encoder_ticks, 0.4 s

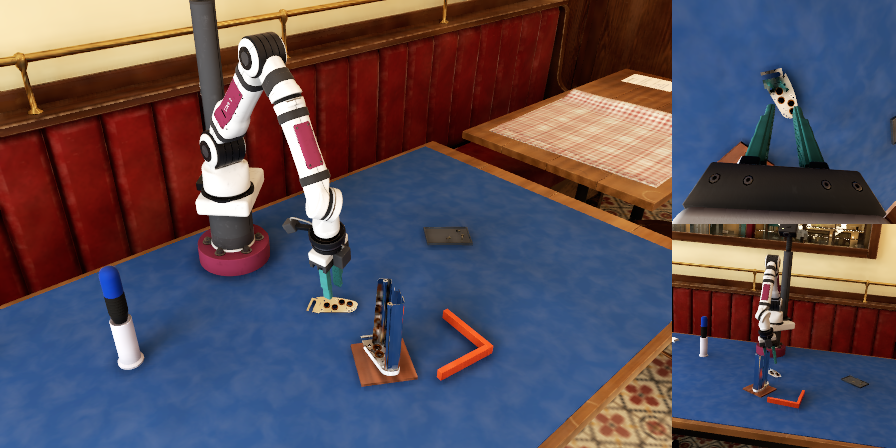R joints 45 32 117 6 49 -44, 259 -189 67, 4 26 -96, 47 85 25, 26. Camera 354 -1134 804, -8 85 -52, 100 9 0
2565,2418,3376,2113,2601,1543,26

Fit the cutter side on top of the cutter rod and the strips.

2522,2409,3419,2081,2516,1470,26
